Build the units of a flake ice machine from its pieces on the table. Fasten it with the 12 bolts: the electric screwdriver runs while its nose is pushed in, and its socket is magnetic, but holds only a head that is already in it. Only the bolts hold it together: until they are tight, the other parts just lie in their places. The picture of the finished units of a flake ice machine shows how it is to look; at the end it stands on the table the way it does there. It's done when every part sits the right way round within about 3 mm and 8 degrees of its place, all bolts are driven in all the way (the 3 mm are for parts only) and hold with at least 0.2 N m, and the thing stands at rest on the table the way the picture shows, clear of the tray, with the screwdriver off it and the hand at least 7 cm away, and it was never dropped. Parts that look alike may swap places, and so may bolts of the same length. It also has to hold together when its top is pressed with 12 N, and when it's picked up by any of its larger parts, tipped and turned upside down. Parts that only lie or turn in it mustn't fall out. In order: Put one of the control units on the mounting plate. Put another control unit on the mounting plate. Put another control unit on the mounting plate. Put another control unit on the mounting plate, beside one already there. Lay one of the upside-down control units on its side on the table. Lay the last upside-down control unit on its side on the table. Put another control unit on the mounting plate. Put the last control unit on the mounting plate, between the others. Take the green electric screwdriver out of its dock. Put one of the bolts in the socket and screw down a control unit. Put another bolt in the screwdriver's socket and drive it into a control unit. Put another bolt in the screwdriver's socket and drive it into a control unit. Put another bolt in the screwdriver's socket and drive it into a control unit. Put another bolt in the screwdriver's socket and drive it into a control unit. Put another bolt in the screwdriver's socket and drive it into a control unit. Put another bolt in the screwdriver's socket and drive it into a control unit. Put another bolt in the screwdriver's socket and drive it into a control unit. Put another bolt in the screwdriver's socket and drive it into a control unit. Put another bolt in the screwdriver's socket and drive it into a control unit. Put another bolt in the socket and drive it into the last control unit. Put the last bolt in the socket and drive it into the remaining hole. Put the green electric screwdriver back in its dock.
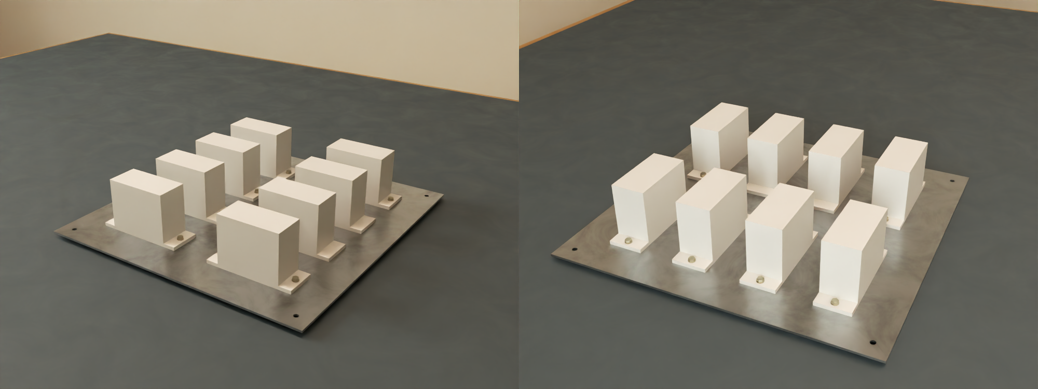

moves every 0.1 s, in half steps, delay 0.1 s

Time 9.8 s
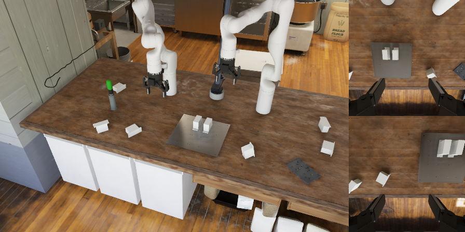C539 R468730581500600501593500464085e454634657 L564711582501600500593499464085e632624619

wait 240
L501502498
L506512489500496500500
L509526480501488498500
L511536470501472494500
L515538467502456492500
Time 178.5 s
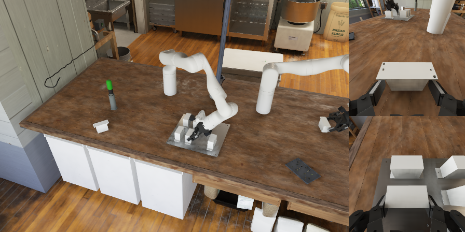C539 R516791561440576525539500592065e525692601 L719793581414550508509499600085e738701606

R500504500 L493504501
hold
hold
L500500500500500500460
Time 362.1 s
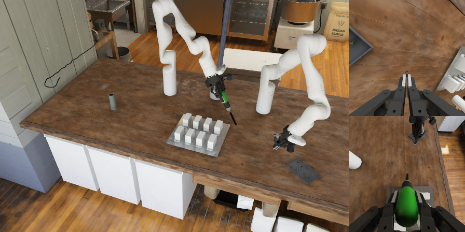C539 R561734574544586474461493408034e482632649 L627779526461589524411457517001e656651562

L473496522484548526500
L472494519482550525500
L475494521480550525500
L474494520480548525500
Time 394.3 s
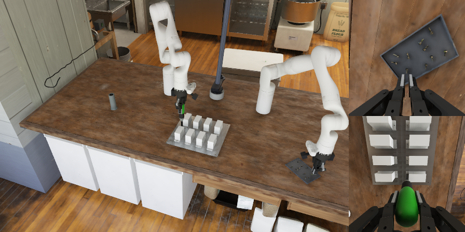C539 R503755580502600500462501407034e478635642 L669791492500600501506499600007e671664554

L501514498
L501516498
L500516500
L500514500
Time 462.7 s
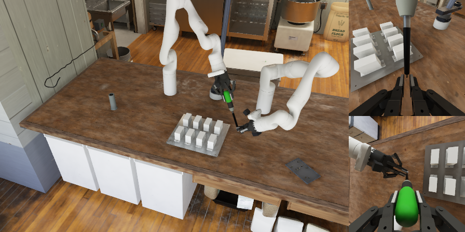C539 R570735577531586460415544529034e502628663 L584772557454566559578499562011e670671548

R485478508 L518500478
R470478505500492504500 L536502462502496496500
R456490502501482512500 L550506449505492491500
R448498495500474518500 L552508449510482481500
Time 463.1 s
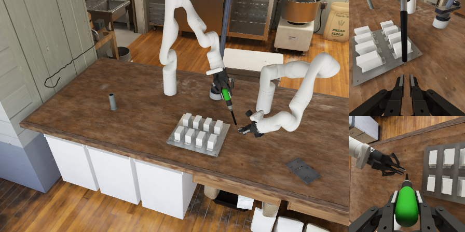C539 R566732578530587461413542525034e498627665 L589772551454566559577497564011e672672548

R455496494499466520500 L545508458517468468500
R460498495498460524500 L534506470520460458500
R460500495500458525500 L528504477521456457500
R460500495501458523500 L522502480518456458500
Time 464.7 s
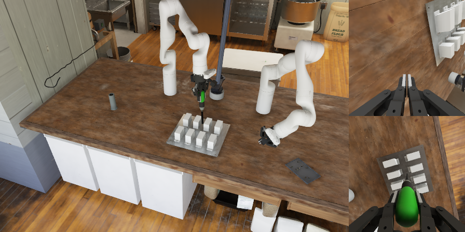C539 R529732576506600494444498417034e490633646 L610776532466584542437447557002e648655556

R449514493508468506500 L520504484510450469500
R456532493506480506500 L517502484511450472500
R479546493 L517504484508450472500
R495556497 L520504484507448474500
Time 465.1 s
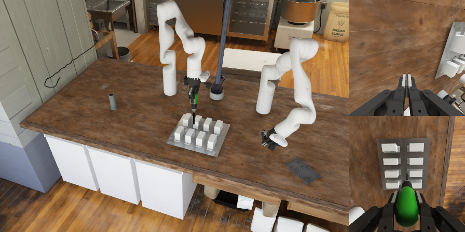C539 R520736575502600500462501408034e488636641 L615777528470588537412460525002e643653558

R498556499 L516504486507448474500
R500544500 L520504484507448474500
R500534500 L516504483506448476500
R500516500 L518504483504448475500
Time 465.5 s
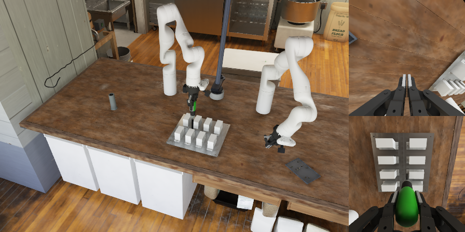C539 R519748574501600501462501408034e488638638 L618778525474592531403477488002e637651559

R499506502 L517504484504446475500
L515504485505446478500
L520504484504446480500
L520504484502446479500
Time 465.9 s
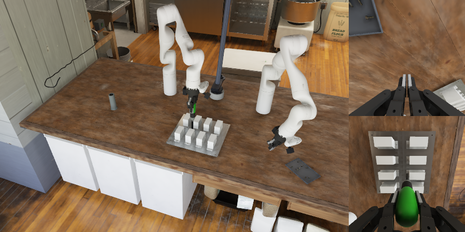C539 R519749575501600500462501408034e488638638 L622779521479595525413494450002e632651560

L517502484501446480500
L517502484501444480500
L520502484500444482500
L517502484500444482500
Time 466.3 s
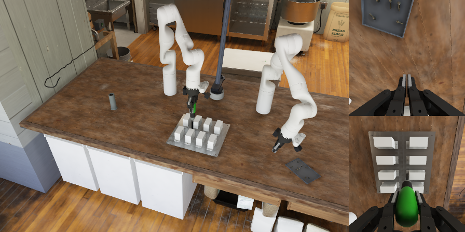C539 R519749575501600500462501408034e488638638 L627779518484597518440505420002e626650562

L522502484500444482500
L519504485500444484500
L520504484499442486500
L520504484498442487500
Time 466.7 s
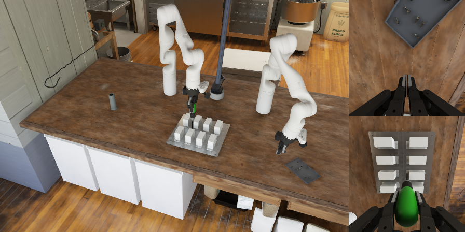C539 R519749574501600500462501408034e488638638 L631780515489599513478510403002e620651562

L519504485496442486500
L520504484496442486500
L521502482495442488500
L524504481495440488500
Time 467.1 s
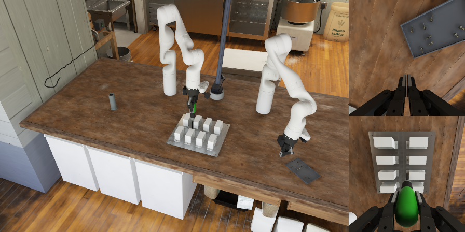C539 R519749575501600500462501408034e488638638 L635780512494600506521507403002e615652563

L525506479494440490500
L526512477493444492500
L532516474495450493500
L529526475496466495500
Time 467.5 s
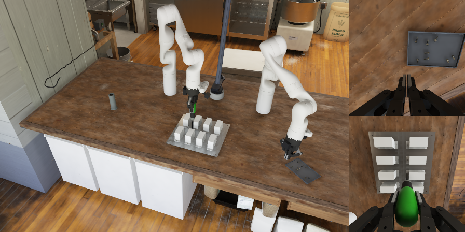C539 R519749575501600500462501408034e488638638 L640782508499600500560501420002e610656561

L527536478
L518540487
L507532495500500500500
L504516497
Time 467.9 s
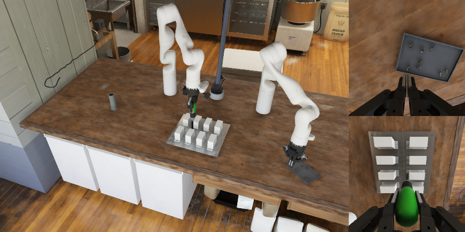C539 R519749575501600500462501408034e488638638 L644789504501600499568499427002e611661555

hold
hold
hold
hold
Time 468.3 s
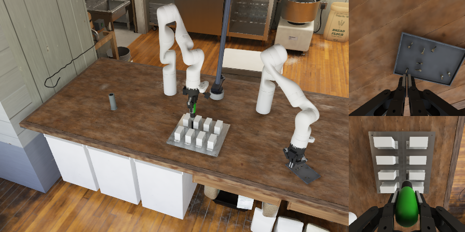C539 R519749574501600500462501408034e488638638 L645791504501600499568499427002e612661555

hold
hold
hold
hold
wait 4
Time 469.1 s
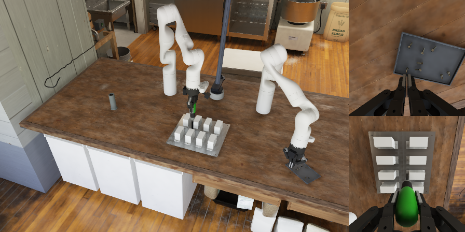C539 R519749575501600500462501408034e488638638 L645790504501600499568499427002e612661555

hold
hold
hold
hold
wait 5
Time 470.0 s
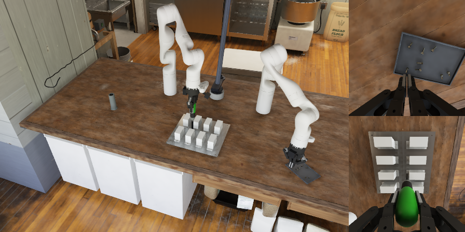C539 R519749575501600500462501408034e488638638 L645790504501600499568499427002e611661555

hold
hold
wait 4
R501500498
R500504496
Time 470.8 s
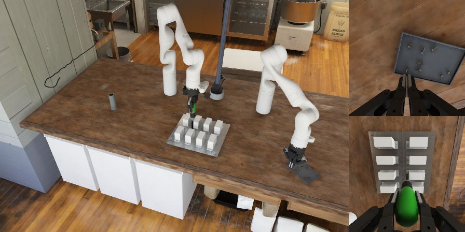C539 R519749574501600500462501408034e488638638 L645790504501600499568499427002e611661555

R501508494
R500508496
R501506498
R500506500
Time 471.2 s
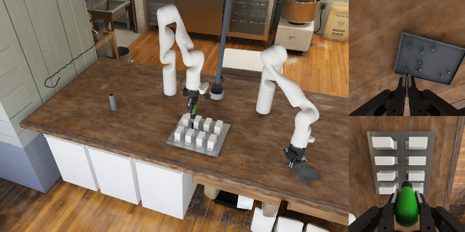C539 R519751573501600500462501408034e488639636 L645790504501600499568499427002e611661555

R500506500
hold
R500504500
R501502503
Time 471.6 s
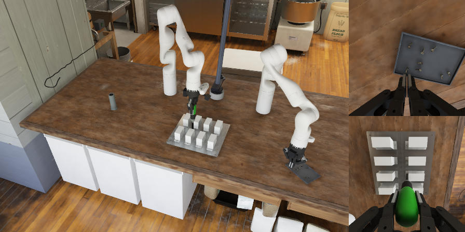C539 R519751573501600500462501408034e489639636 L645790504501600499568499427002e611661555

hold
R498502504
hold
R497500501
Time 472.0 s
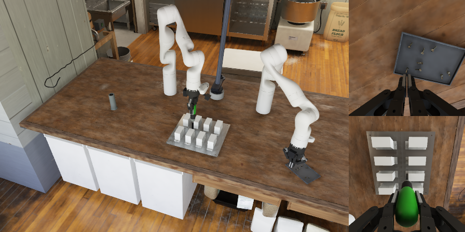C539 R519751574501600500462500408034e488638637 L645790504501600499568499427002e611661555

R498500499
R497500496
hold
R500498496
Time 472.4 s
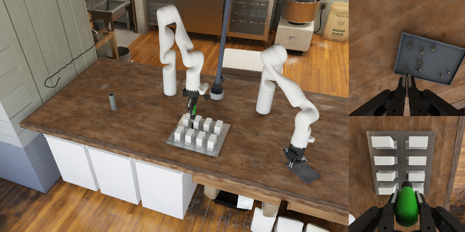C539 R519751573501600501462501408034e488639636 L645790504501600499568499427002e611661555

R504500497
R504500500
R504500502
R503500504
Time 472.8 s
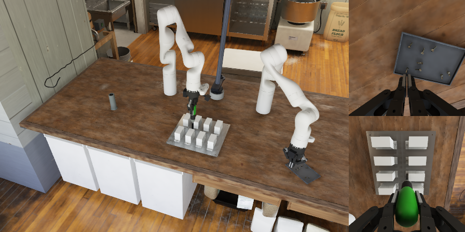C539 R519752573501600501462501408034e489639635 L645790504501600499568499427002e611661555

R500500504
R498500504
R497500501
R496502500
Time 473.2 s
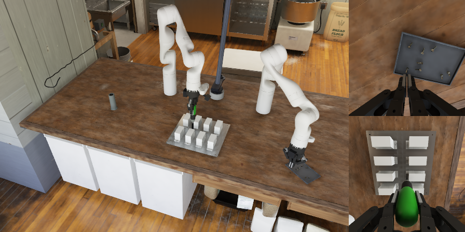C539 R519752574501600500462500408034e488639636 L645790504501600499568499427002e611661555

R495502497
R496502495
R498502495
R503502495
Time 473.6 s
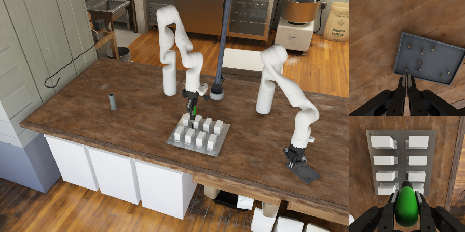C539 R519752573502600501462502408034e488639635 L645790504501600499568499427002e611661555

R506502497
R506502501
hold
R499500502
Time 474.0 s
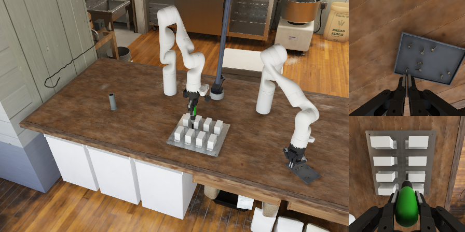C539 R519753573501600501462501408034e489639635 L645790504501600499568499427002e611661555

R497500501
hold
hold
hold
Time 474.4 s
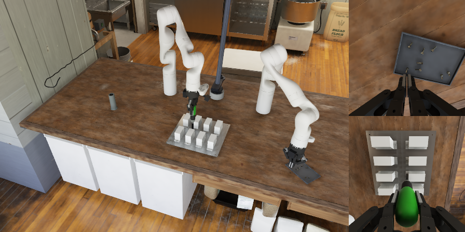C539 R519753573501600501462501408034e488639635 L645790504501600499568499427002e611661555

hold
Re490502497
hold
hold
hold
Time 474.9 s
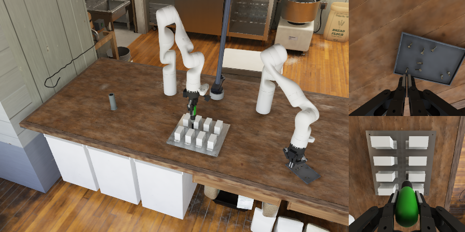C539 R519753573501600501462501408034e487639635 L645790504501600499568499427002e611661555

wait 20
R500502500
R500506500
hold
R499508502
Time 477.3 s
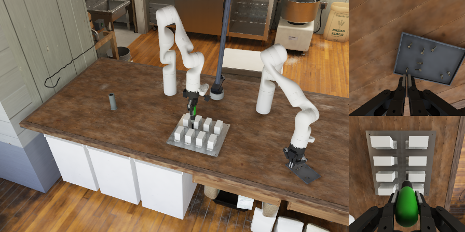C539 R519753573501600501462501408034e487639635 L645790504501600499568499427002e611661555

R499506502
hold
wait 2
R500510500
hold
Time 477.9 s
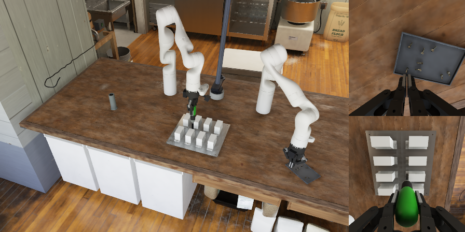C539 R519753574501600500462501408034e487639635 L645790504501600499568499427002e611661555

hold
R499510502
hold
hold
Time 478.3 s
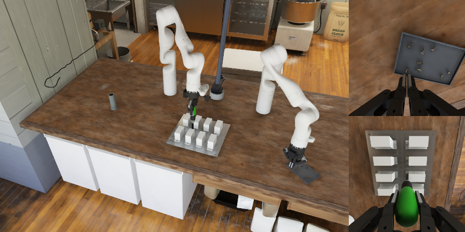C539 R519753573501600500462501408034e487639635 L645790504501600499568499427002e611661555

hold
R500510500
R500510500
R500512500
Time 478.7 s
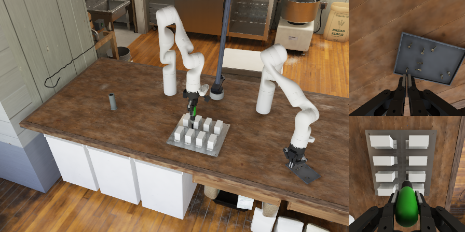C539 R519753574501600501462501408034e487640634 L645790504501600499568499427002e611661555

hold
hold
hold
hold
